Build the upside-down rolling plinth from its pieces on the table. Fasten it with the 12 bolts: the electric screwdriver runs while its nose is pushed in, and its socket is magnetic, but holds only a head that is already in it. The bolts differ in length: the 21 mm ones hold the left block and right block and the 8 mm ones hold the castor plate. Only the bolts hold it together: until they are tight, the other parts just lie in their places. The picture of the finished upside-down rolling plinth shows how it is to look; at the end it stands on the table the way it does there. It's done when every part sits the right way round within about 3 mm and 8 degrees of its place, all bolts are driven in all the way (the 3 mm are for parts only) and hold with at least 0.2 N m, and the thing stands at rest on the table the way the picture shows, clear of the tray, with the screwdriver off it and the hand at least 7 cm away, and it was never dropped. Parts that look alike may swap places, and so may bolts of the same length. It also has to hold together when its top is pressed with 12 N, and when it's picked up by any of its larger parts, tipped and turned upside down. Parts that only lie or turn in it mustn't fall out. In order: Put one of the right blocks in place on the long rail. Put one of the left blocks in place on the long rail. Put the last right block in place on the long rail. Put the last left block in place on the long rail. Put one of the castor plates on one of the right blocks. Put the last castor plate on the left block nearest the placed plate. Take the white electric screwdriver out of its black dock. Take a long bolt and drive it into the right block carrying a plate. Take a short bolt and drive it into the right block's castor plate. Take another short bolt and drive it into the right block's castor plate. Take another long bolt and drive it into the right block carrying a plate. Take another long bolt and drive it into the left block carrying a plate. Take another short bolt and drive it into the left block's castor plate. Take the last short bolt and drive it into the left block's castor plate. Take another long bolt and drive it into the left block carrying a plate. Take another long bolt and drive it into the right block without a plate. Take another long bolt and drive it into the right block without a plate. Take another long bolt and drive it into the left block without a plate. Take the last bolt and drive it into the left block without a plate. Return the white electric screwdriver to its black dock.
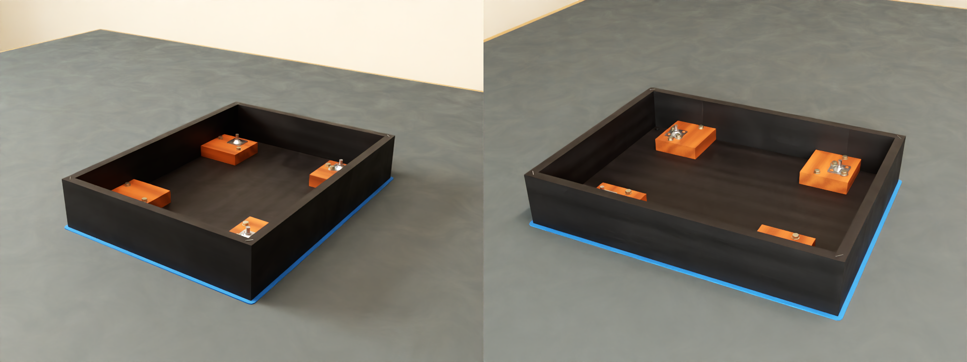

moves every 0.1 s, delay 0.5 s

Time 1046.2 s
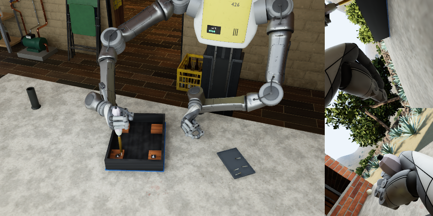C536 R476656451598495481481497402000t523566614i522545569m506544569r489540564e442628564 L540695466544525414588508547000t519453622i520445623m507452570r489455562e623668509

Lt502482491
Lt502482491
Lt502482491
Lt502482491
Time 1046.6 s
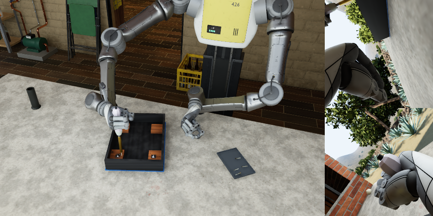C536 R476657451598496481481497402000t523566614i522544569m505544569r489540564e443629564 L540695466544525414588508547000t519453622i520445623m507452570r489455562e623668509

Rm500503496 Lt502482491
Lt502482491
Lt502482491
Lt502482491
Rm501504497 Lt502482491
Rr499507493 Lt502482491
Ri500507494 Lt502482491
Lt502482491
Lt502482491
Lt502482491
Rm499503496 Lt502482491
Lt502482491
Lt502482491
Lt502482491
Lt502482491
Lt502482491
Lt502482491
Lt502482491
Lt502482491
Lt502482491
Ri501506494 Lt502482491
R501500501 Lt502482491
R501498501m501503497 Lt502482491
R501496501 Lt502482491
R501496501 Lt502482491
R502496501 Lt502482491
Lt502482491
R502499501i501506493 Lt502482491
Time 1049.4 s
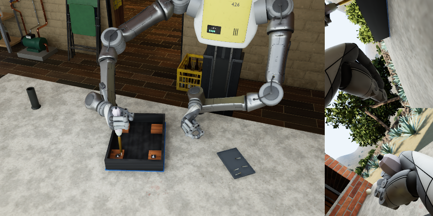C536 R476657451598496481481497402000t523566614i522545569m506544569r489540564e442628564 L540695466544525414588508547000t519453622i520445623m507452570r489455562e623668509

R501500501 Lt502482491
R502501500m500503496 Lt502482491
R502501500 Lt502482491
R502502501 Lt502482491
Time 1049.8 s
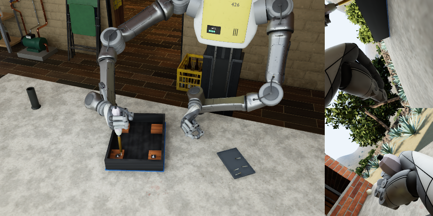C536 R476656451598495481481497402000t523566614i522545569m506544569r489540564e442628564 L540695466544525414588508547000t519453622i520445623m507452570r489455562e623668509

Rm499504497 Lt502482491
Lt502482491
Lt502482491
Lt502482491
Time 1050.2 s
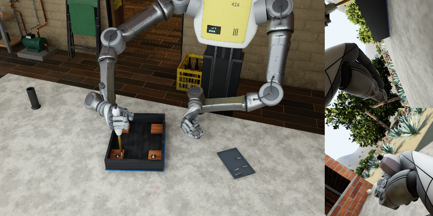C536 R476656451598495481481497402000t523566614i522544569m506543569r489540564e443628563 L540695466544525414588508547000t519453622i520445623m507452570r489455562e623668509

Lt502482491
Lt502482491
Lt502482491
Lt502482491
